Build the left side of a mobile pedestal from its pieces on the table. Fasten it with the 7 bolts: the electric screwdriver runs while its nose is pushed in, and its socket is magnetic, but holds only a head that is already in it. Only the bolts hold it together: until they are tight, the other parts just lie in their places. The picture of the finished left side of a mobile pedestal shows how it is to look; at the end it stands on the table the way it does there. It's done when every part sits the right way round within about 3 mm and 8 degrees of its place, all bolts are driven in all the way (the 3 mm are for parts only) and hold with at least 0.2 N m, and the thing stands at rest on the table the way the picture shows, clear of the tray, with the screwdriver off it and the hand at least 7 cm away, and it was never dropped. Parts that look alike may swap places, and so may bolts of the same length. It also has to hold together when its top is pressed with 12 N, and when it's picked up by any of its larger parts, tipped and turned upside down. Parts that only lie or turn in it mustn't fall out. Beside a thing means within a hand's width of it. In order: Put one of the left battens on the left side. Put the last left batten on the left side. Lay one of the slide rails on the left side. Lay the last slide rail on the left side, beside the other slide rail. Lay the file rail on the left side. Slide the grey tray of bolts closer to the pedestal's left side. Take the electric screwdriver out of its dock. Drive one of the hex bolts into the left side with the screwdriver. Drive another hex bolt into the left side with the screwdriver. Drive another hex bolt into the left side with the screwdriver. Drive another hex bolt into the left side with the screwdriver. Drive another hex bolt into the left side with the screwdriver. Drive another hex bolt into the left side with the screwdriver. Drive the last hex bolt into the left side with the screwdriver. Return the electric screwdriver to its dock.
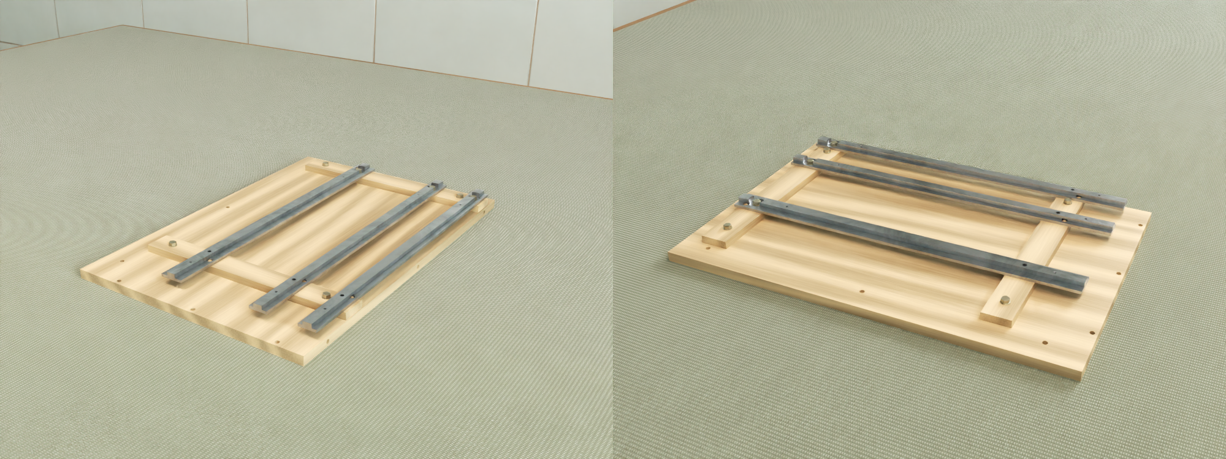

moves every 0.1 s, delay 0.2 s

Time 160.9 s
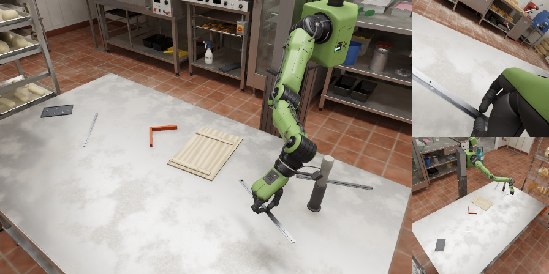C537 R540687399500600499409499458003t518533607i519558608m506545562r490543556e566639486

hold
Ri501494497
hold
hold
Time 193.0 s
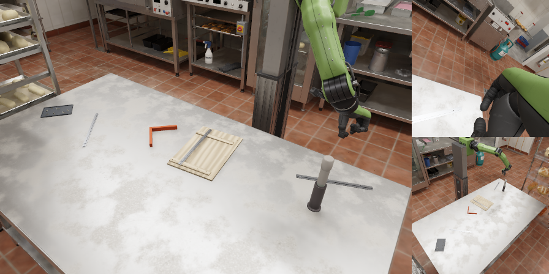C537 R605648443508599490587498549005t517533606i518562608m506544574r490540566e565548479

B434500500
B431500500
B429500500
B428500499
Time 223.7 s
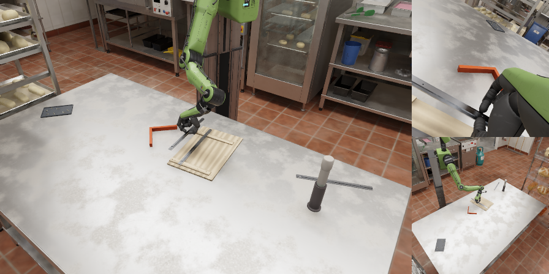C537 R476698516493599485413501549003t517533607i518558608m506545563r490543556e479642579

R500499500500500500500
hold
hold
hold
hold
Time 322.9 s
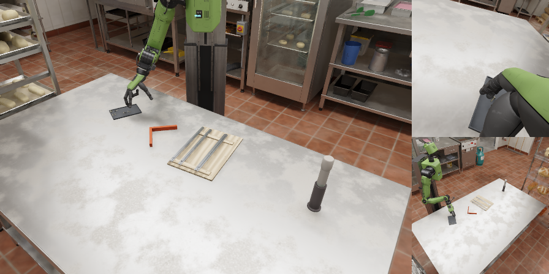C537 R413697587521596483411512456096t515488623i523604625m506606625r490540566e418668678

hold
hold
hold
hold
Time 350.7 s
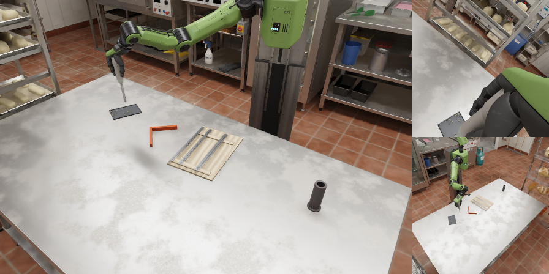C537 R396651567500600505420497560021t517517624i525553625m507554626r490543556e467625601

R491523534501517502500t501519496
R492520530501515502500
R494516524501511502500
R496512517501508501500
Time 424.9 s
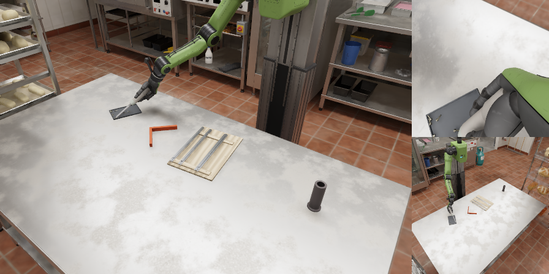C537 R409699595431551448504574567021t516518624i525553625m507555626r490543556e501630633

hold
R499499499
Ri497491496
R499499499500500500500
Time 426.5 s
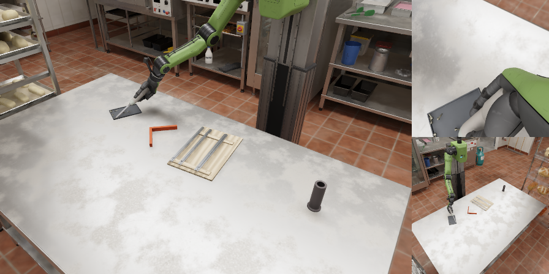C537 R408698594432551448504574567020t516518624i525553626m507555626r490543556e501629632

R498495498
R498496498500499501500
R499497499
hold
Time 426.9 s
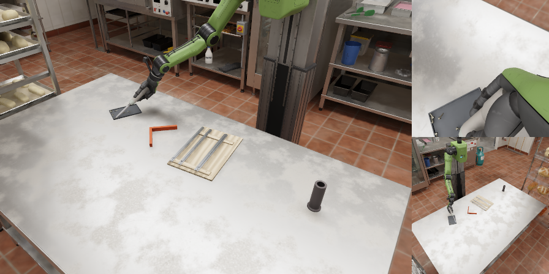C537 R408697594432552448504573568020t516518624i525553626m507555626r490543556e501629633

R500498499
R501498500
R503498502
R505498503
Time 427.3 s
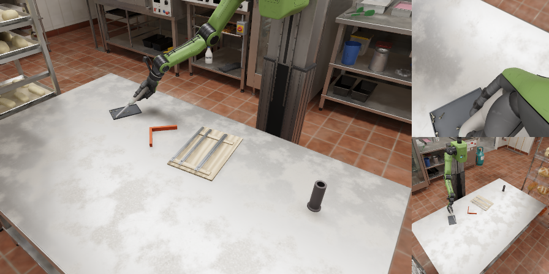C537 R408697594432552448504573568020t516518624i525553626m507555626r490543556e501630633

R505498504500500501500
R505499504
R505499504
R505499506501499501500
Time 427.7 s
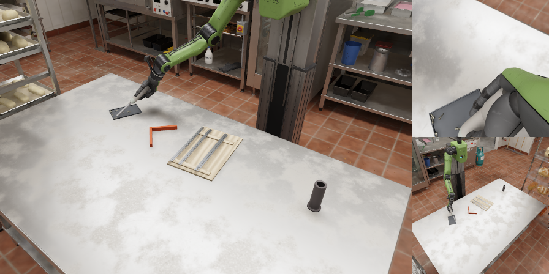C537 R410696596432551448503573568021t516518624i525553626m507555626r490543556e503631636

R504499507
R502499508501499501500
R501498506i497490496
R501499504501500500500
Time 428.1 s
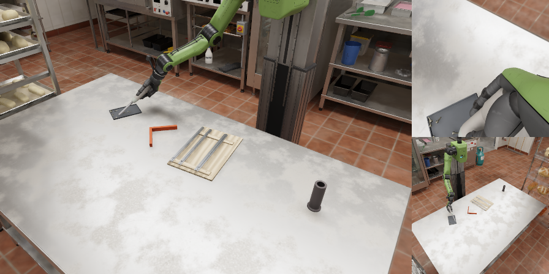C537 R411696598432551448501573569021t516518624i525553626m507555626r490543556e505632639

hold
hold
hold
hold
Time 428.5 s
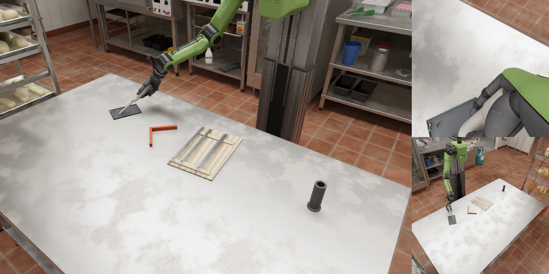C537 R411696600432551448501572570020t516518624i525553626m507555626r490543556e505632640

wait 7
Rt502519496
hold
hold
Ri496490496
hold
hold
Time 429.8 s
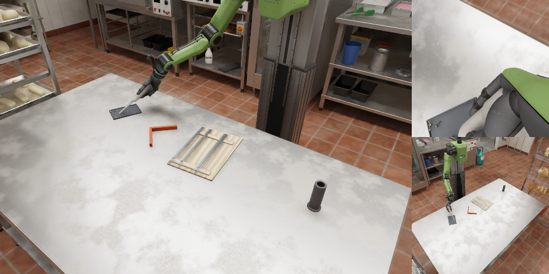C537 R411696600432551448501572570020t516518624i525553626m507555626r490543556e505632640

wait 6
Rt501519496
hold
hold
hold
hold
R501497500
R501492500
R501487500501500501500
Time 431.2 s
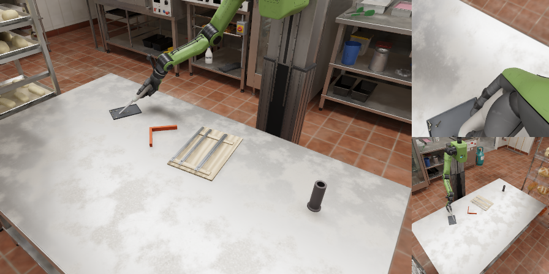C537 R411696600432551448501572570021t516518624i524553626m507555626r490543556e505632640

R500483499
R500479500501501501500
R500476500501501502500t500519496
R500476500
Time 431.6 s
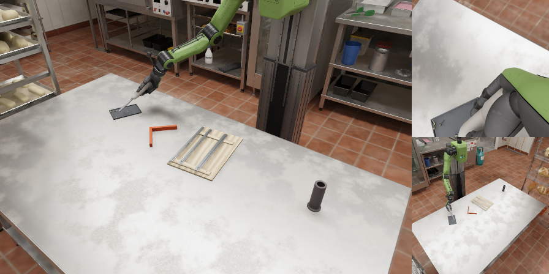C537 R411691600431551449501571570021t516518624i524553626m507555626r490543556e505632643

R501480499
R501487499
R501495500500500500500
R500498500
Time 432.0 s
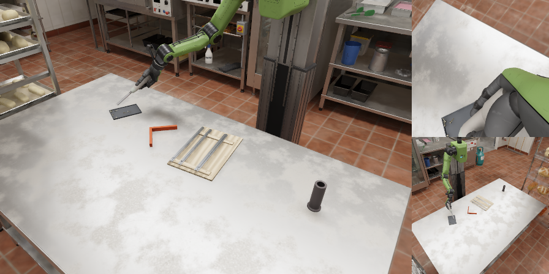C537 R411682600430551450500570571021t516518624i524553626m507555626r490543556e505631645

hold
Rt501519496
hold
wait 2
R501499497 B500500508
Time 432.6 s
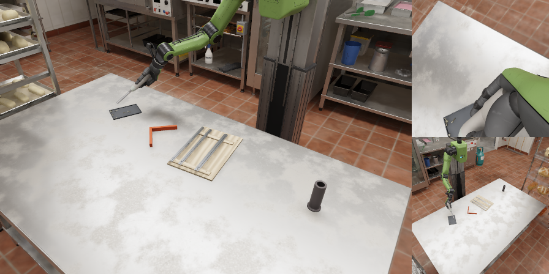C537 R411681600429551450500570571021t516518624i524553626m507555626r490543556e505631645

R502499487499498499500 B500500524
R503498474499495499500 B500500538
R504498469499494499500 B500500539
R503499483 B500500526
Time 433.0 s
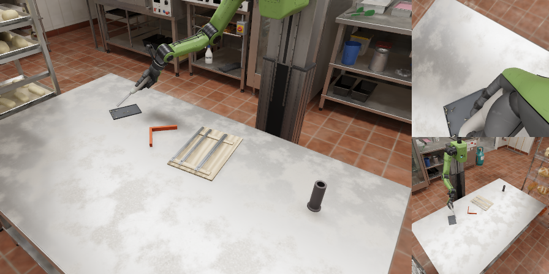C537 R413681584435551444494571570021t516518624i524553626m507555626r490543556e504632637

R500500507500501500500
R496500527501505501500
R495500528501506502500
R497500517
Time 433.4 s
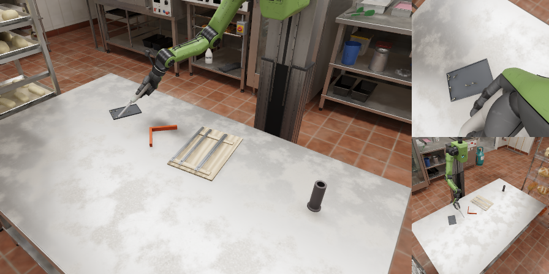C537 R415681576437551441491570570021t516518624i524553626m507555626r490543556e503631633

R500499505
hold
hold
hold
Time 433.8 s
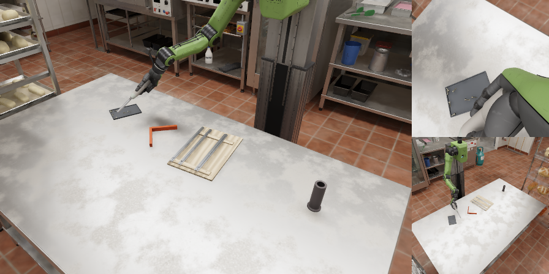C537 R414681581435551443493570571021t516518624i524553626m507555626r490543556e503631636

hold
hold
hold
Ri498490496
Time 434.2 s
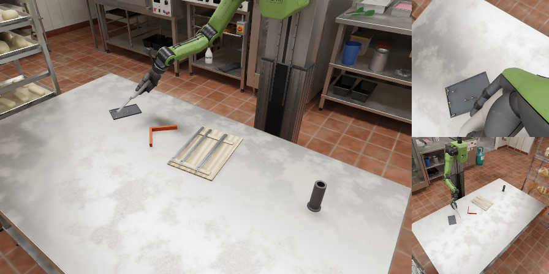C537 R414681581435551443493570571021t516518624i524553626m507555626r490543556e503631636

hold
hold
R500498500t502519496i497491496
R500494502501500501500
R500489504
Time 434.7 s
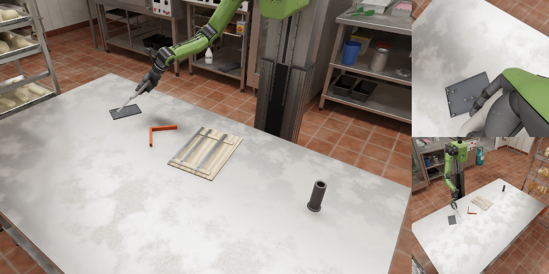C537 R414681581435551443493570571021t516518624i525552625m507555626r490543556e503631636

R500484507502499502500
R499477508503499503500
R499469510505499503500
R498461512506499504500
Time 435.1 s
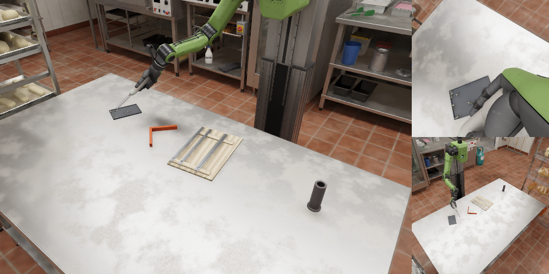C537 R413675584434551444490567573021t516518624i525553625m507555626r490543556e502630640

R499457514506499506500
R500454515506498506500
R501454515507498506500
R500454514507499506500
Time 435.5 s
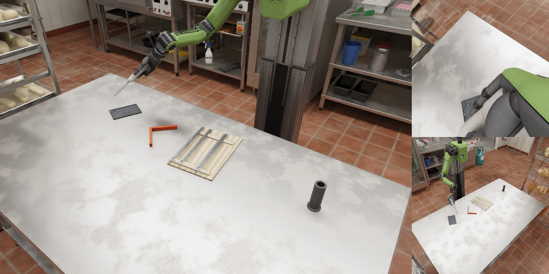C537 R413658590431551448484560579021t516518624i525553625m507555626r490543556e498627648

R501458512506499506500
R501464511506499505500
R501472509504499504500
R501480506503500503500
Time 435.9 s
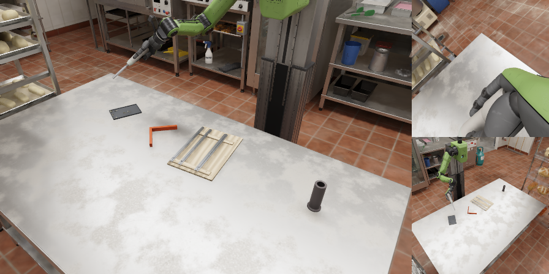C537 R413641595428550451478550584021t516518624i525553625m507555626r490543556e494621655

R501490503
hold
hold
hold
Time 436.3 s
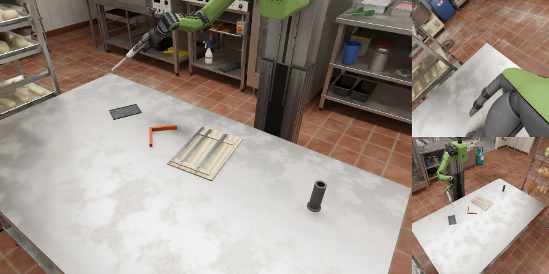C537 R413636597427549453477547585021t516518624i525553625m507555626r490543556e492619656

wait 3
R501500500
R501505500e500506500
R501513500e500514500
R501520499e500522500
R500525499e500528500
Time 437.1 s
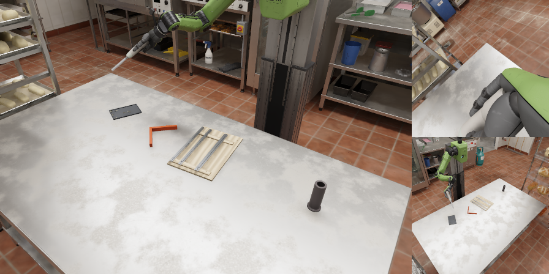C537 R413637597427549453477547585021t516518624i525553625m507555626r490543556e492621657

R500529499e499532500
R501532499e499536500
R501533499e498539500
R501532500e497541500
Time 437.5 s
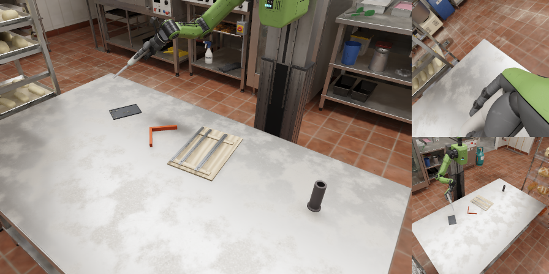C537 R413649597427550452477548585021t516518624i525553625m507555626r490543556e493632657

R501529500e496541500
R501524499e495538500
R502517499e494533500
R502509499e494525500
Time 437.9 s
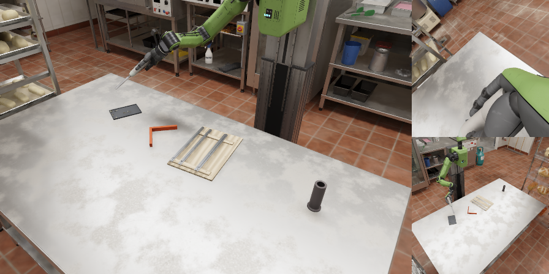C537 R413662597428550452477548584021t516518624i525553625m507555626r490543556e494643657

Re495516500
hold
hold
hold
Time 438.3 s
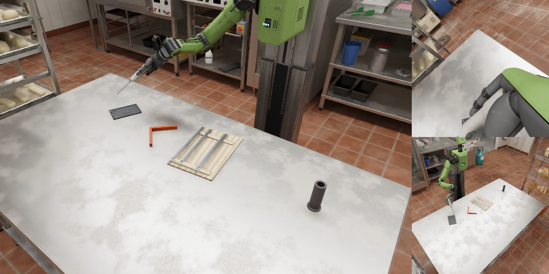C537 R413666597427549453477547585021t516518624i525553625m507555626r490543556e492649656

hold
hold
R500502500
R500507500e500508500
